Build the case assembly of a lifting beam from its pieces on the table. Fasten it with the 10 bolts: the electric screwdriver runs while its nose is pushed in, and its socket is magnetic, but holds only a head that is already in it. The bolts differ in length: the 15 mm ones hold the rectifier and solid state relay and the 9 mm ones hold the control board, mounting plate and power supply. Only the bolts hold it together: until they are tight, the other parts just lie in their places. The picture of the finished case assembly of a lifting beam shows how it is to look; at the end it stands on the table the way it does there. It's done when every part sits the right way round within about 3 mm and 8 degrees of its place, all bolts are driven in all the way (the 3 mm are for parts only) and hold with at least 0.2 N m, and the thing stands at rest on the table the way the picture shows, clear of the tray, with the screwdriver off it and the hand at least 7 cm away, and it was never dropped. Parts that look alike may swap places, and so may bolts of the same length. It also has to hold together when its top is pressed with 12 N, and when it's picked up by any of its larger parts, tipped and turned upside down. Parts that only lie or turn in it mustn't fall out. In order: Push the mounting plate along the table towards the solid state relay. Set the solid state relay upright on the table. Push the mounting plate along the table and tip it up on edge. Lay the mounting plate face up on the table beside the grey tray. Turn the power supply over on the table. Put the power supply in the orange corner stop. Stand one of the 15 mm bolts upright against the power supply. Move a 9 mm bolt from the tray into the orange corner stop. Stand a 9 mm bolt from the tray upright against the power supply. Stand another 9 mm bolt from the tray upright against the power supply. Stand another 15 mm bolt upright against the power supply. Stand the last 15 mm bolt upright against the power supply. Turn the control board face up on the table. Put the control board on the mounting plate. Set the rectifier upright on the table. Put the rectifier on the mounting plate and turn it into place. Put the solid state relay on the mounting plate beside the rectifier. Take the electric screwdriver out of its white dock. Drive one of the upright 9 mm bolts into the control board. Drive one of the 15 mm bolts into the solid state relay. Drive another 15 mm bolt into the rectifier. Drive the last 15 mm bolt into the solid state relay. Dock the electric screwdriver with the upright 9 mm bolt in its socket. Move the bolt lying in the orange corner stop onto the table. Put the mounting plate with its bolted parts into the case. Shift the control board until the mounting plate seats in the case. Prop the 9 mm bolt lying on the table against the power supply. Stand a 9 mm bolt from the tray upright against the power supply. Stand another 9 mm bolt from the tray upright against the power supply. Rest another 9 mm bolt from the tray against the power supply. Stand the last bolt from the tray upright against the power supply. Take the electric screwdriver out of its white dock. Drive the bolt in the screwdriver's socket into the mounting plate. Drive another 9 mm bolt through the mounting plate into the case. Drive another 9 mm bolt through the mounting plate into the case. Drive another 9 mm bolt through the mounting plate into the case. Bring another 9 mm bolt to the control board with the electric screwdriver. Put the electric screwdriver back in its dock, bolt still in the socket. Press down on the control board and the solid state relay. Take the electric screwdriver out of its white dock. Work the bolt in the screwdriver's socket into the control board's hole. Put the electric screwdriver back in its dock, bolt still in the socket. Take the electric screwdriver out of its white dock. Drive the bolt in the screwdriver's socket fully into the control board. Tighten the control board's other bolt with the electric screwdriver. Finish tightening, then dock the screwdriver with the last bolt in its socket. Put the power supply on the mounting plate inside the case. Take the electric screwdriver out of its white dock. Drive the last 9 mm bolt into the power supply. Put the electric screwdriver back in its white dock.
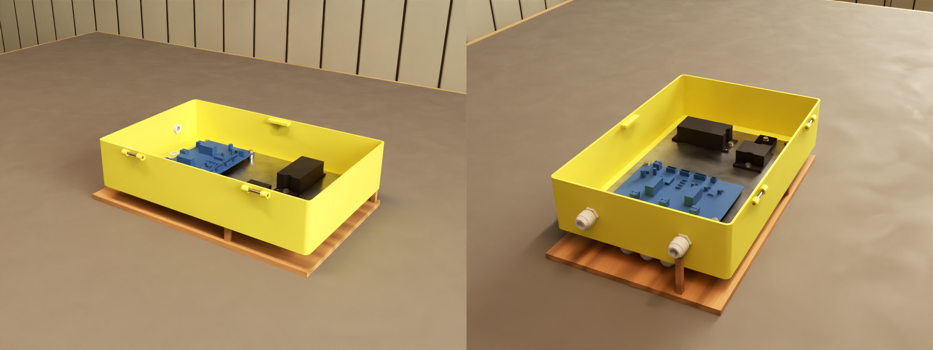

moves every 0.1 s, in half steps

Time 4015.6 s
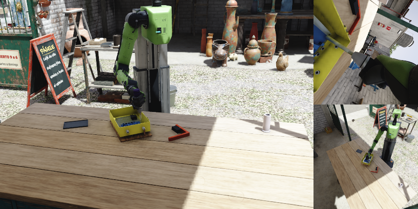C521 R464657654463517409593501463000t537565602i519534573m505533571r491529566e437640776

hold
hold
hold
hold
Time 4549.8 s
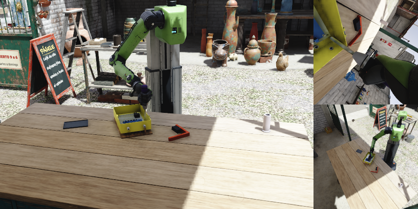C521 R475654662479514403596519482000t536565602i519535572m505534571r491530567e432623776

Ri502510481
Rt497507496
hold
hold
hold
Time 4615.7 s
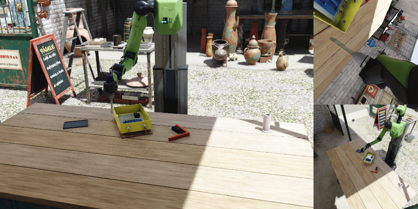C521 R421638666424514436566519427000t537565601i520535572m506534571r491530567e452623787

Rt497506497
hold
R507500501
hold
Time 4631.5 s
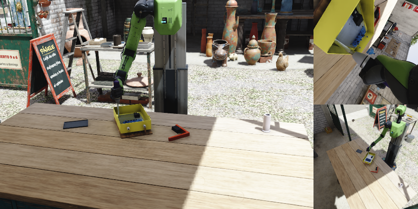C521 R424658703432515428573519435000t537565602i520535572m506534571r491530567e448623823

hold
hold
hold
hold
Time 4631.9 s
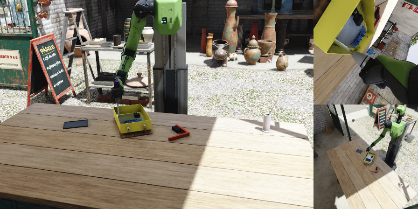C521 R425658703432514428573519435000t537565602i520535572m506534571r491530567e448623823

hold
hold
Rm500508486
hold
hold
Rr498512483
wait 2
R501496502
hold
R503492501r499512483
R504490503
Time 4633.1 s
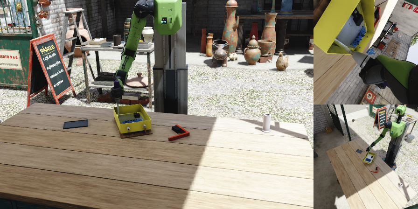C521 R425658703432514428573519435000t537565602i520535572m506534571r491530567e448623823

R504486503
R502488504
R501486502i502510482
R499486503t498507495m500508485
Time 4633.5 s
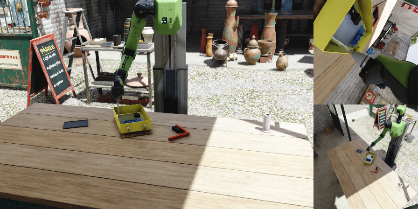C521 R425656703432514428574519435000t537565602i520535572m506534571r491530567e447623823

R501488502
R502492504
hold
hold
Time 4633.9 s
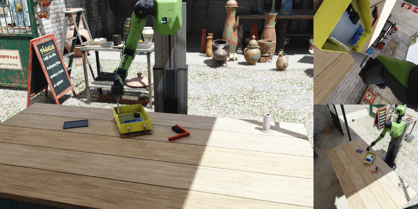C521 R425655703432515428574519435000t537566601i520535572m505534571r491530567e447622823

hold
Rt497507497
hold
hold
hold
Rr499512483
hold
hold
hold
hold
Rt497508495
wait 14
Ri502510481
hold
hold
hold
Rt496507495
hold
hold
R502496504
R502490504
R500484504
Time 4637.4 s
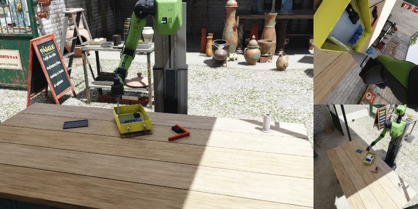C521 R425654703433515428574518435000t536566601i520535572m505534571r491530567e446622824

R501474502500498500500
R502466504
R504454503502498499500
R502444504t497506496
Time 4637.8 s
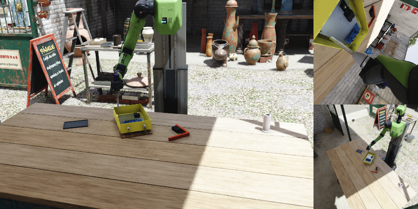C521 R425646703433514427574519436000t536566601i520535572m505534571r491530567e443621825

R501440502501498497500
R501442502
R501450502500498500500
R501458502t498506497
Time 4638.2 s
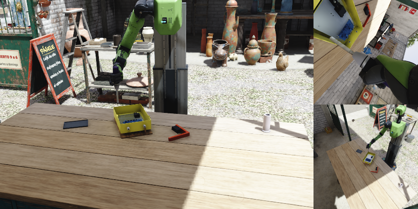C521 R425635703434514426575519437000t536566601i520535572m505534571r491530567e437618826

R501474502
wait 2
Rt497506497
Ri502510482
hold
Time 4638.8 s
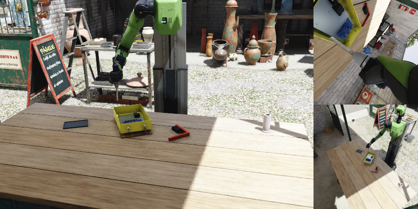C521 R425633703434514426575519437000t537565602i520535572m505534571r491530567e436617826

R504498503 B500500503
R507498501 B500500510
R514498498500500500500 B500500518
R523498493498500501500 B500500526
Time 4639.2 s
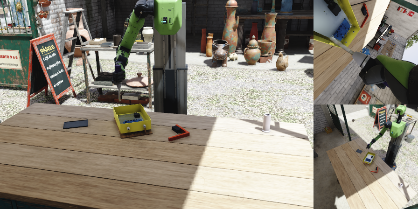C521 R431633699436513424577518439000t537565602i520535572m505534571r491530567e438618823

R529498491496500502500 B500500533
R531498490 B500500541
R530498493498500501500 B500500548
R530498493500502500500 B500500554
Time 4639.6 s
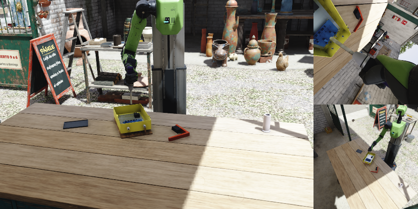C521 R453633687446510417583518448000t537565602i520535572m505534571r491530567e447622813

R531498492500502500500 B500500560
R531498492 B500500565
R530502493 B500500571
R529500495503500501500 B500500575
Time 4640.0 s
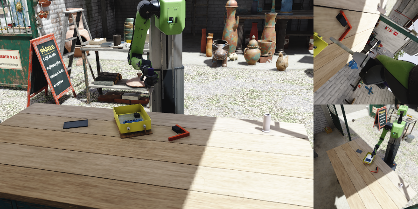C521 R486633676461509408591518463000t537565602i520535572m505534571r491530567e459626799

R527498496503500501500 B500500579
R526498499503500501500 B500500582
R522500500 B500500585
R520498504 B500500587
